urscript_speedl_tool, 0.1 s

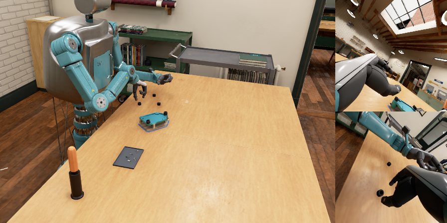R -137 730 1622, 0 100 0, 71 0 71, 25, tips 15 19 125, 15 74 125, 6 44 74. L 1 628 1634, -25 0 -97, -88 42 23, 25, tips 15 -19 124, 15 -75 125, 6 -43 74. Base. Camera 783, 2 45 89, 100 -4 0

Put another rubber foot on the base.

speedl(in_tool([0.015, 0.004, 0.064, 0.00, 0.00, 0.00]), a=5) # right
rq_move(189) # right
set_thumb([0.000, 0.000, 0.000]) # right
set_index([0.000, 0.000, 0.000]) # right
set_middle([0.000, 0.000, 0.000]) # right
speedl(in_tool([0.000, 0.000, 0.000, 0.00, 0.00, 0.00]), a=5) # left
rq_move(189) # left
set_thumb([0.000, 0.000, 0.000]) # left
set_index([0.000, 0.000, 0.000]) # left
set_middle([0.000, 0.000, 0.000]) # left
set_base([0.000, 0.000, 0.00])
